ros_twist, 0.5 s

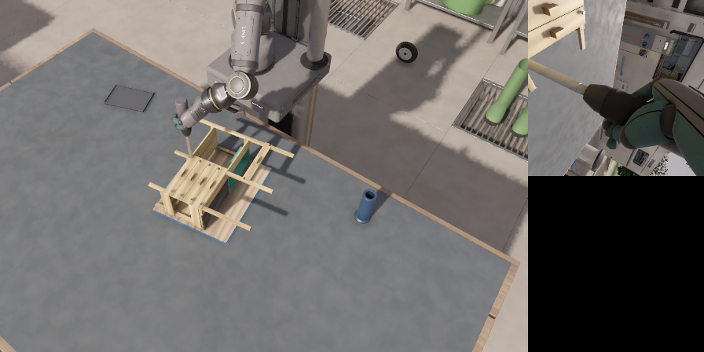R 435 46 251, -5 -82 -58, 100 -1 -8, 0, tips 11 42 102, 17 44 102, 5 30 99. Base. Camera 972 724 1138, -48 -35 -81, -60 80 1

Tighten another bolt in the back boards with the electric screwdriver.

twist: {linear: {x: 0.000, y: 0.003, z: -0.006}, angular: {x: 0.13, y: 0.01, z: 0.01}}
gripper: {position: 0.000}
thumb: {thumb_x: 0.003, thumb_y: 0.000, thumb_z: -0.002}
index: {index_x: 0.000, index_y: 0.000, index_z: 0.000}
middle: {middle_x: 0.000, middle_y: 0.000, middle_z: 0.000}
cmd_vel: {linear: {x: 0.000, y: 0.000}, angular: {z: 0.000}}
